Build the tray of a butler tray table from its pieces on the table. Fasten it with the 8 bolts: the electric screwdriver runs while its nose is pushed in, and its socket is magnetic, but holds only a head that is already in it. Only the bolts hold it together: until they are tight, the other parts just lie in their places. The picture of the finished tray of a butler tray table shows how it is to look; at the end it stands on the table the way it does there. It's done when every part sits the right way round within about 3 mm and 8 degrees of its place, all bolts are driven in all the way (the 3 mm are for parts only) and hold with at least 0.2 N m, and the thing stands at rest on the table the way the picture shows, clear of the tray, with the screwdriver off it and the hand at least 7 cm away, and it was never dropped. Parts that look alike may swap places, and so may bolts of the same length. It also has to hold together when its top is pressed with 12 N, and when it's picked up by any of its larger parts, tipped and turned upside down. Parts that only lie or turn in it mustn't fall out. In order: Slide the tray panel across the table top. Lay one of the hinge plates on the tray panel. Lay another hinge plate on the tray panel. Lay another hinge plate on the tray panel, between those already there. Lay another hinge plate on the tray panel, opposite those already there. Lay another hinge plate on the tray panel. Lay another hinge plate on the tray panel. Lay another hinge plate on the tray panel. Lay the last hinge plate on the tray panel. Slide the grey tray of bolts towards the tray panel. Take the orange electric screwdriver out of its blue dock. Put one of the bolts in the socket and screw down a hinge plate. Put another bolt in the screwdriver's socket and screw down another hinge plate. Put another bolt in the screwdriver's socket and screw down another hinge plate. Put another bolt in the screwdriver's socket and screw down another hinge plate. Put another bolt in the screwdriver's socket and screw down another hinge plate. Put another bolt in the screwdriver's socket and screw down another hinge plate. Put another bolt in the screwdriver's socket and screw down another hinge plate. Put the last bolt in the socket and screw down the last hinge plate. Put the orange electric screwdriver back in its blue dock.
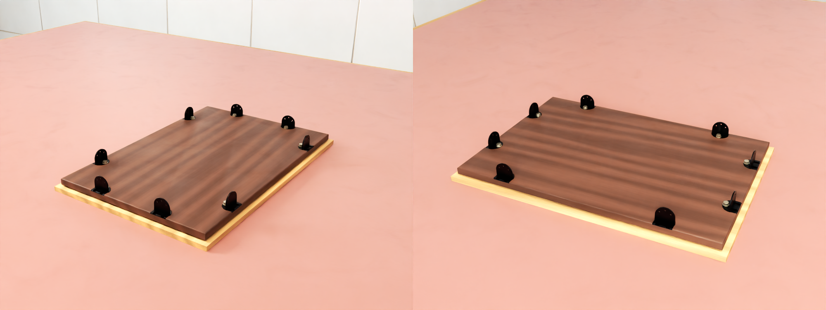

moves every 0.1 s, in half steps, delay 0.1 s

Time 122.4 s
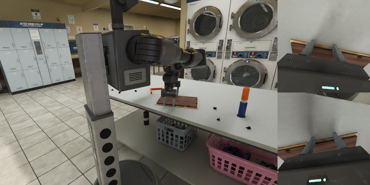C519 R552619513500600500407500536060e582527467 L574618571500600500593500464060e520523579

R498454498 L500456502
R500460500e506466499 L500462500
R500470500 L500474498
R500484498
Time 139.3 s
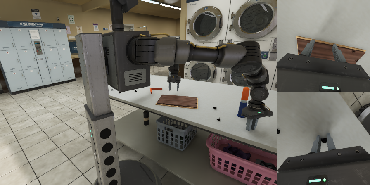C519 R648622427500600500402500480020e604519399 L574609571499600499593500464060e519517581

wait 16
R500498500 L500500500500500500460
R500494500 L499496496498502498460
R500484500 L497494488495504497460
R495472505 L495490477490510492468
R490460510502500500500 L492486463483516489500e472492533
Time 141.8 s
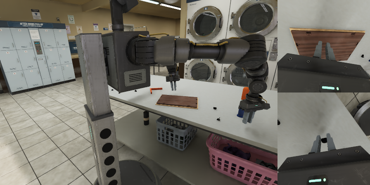C519 R644613433497600506402498478020e604514395 L572605559510598481585481450014e512516589

R426488582523492511500 L492472434472526474500
R428488583525492513500 L492472434472526474500
R430486583525492513500e498506490 L492470434473526471500
R429488579525492513500 L490470435475524471500
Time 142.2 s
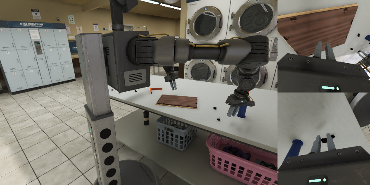C519 R630610449489597521404495472020e603514391 L571599546522589461569457441014e502519597

R430488581527492512500 L489468433475524469500e458522522
R430488583527492512500 L487468431477522468500
R431488585527492512500 L488472437479520468500
R428490583527492512500 L490478445481516471500
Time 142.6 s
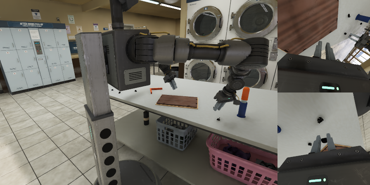C519 R616607465479591536406492466020e603516391 L568592532532576443547435441014e494523602

R432488583527494510500 L495480460485512479500
R432490581527494510500 L496486472490508484500
R430490581529494510500 L496492482494506491500
R429490579529494510500
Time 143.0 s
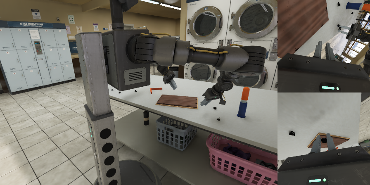C519 R602605482471581551409492460020e602522392 L567589525538565434532424444014e490529603

R428488581528494508500
R430486581528494508500e497536521
R430486583528494508500
R433486585526494508500
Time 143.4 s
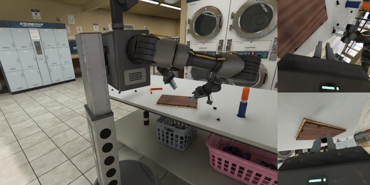C519 R588603498464568564411496455020e601530395 L567589524537564433532424444014e489529603

R438486579526496508500
R446486569524498507500
R458490550518498506500
R469492536513498503500
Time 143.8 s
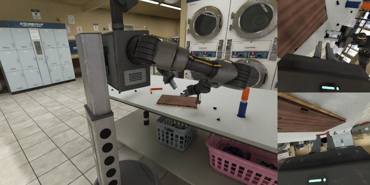C519 R576600514459554573412499452020e599539402 L567589525537564433532424444014e489529603

R482494520
hold
L500498500
hold
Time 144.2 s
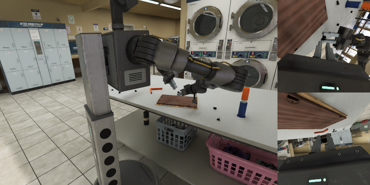C519 R572599517458551575413500451020e598542405 L567589525537564433532424444014e489529603

hold
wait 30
L500502498
L503506495
L508510490500500498500
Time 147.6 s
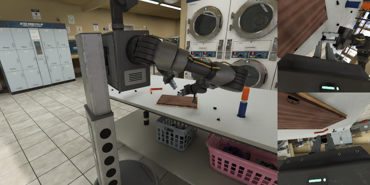C519 R572599517458551575413500451020e598542405 L567589524537564433532424444014e489529603

L515518482498500498500
L517524476
L515524474
L514520479
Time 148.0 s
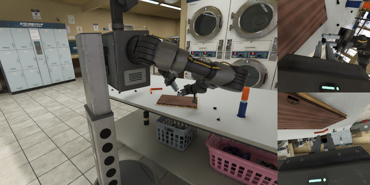C519 R572599517458551575413500451020e598542405 L570593521538563432531423445014e492532601

L509514486
L504508491
hold
hold
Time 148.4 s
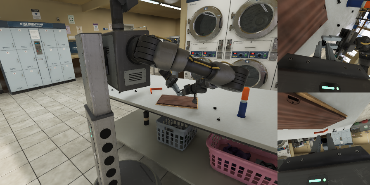C519 R572599517458551575413500451020e598542405 L572595518538564433531423445014e495535598

L498500500500500500486
hold
hold
hold
hold
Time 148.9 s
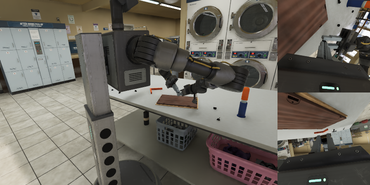C519 R572599517458551575413500451020e598542405 L571595518538564433531423445001e495535598

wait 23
R500500500502500500514
hold
R500500500500500500500
hold
hold
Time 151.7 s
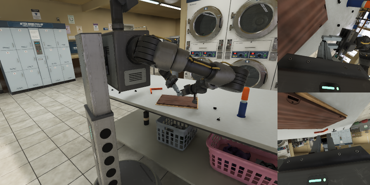C519 R572599517457550575413500451020e598542405 L572595518538564433531423445000e495535598

hold
hold
R501496496 L499496504
R505492487 L496492509
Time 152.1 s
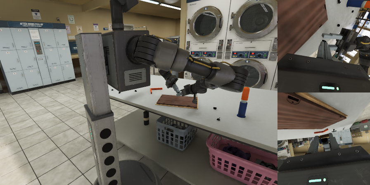C519 R572599517458550575413500451034e598542405 L572595518538564433531423445000e495535598

R514482472 L487490517503498505500
R520474459e507472459 L476492522507496515500
R529464446 L467498526516492525500
R537458436 L459508529522488536500e522448499
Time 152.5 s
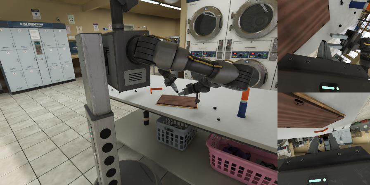C519 R575595511458550575413500451034e599539400 L568594522535568435537427443000e494532600

R539458436 L454518531528484545500
R531462444 L451526529534480550500
R522474458 L449530528536478551500
R514482472 L447530528537476549500
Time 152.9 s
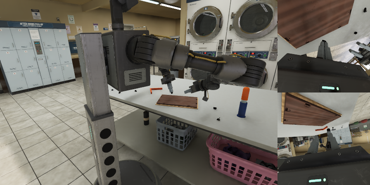C519 R582587499458550575413500451034e599532388 L559598528517587454563455437000e500523598

R507490484 L445528531541476546500
L444526533543476546500e569462442
L444524533547474545500e575448430
Re500498500 L447522528548474541500e578442415
